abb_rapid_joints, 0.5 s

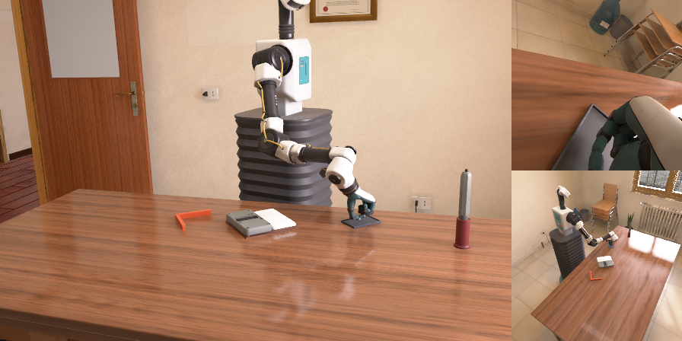R joints 15 25 77 59 -80 -72, 446 -316 6, 0 0 -100, 43 90 0, 0, tips 18 39 106, 19 52 108, 7 44 66, -10 42 58, -21 41 53. Torso joints 405. Base. Camera 1128 -1979 653, -54 81 -25, 84 54 -4
MoveAbsJ [14.9,24.9,76.8,58.8,-80.1,-72.4], vmax, fine, tool0;
g_MoveTo 0.0;
Set_thumb [17.8,39.2,106.1];
Set_index [19.2,52.0,107.7];
Set_middle [6.8,44.1,65.9];
Set_ring [-9.7,41.7,58.2];
Set_little [-21.3,40.9,53.1];
Set_torso [405.0];
Set_base [0.0,0.0,0.0];

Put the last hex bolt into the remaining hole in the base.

MoveAbsJ [14.5,25.8,79.3,59.4,-81.2,-70.6], vmax, fine, tool0;
Set_thumb [18.3,41.3,104.9];
Set_index [20.0,48.9,105.8];
Set_middle [6.7,44.1,66.2];
Set_ring [-9.8,41.5,58.6];
Set_little [-20.7,40.1,54.0];
Set_base [-0.1,0.0,0.0];
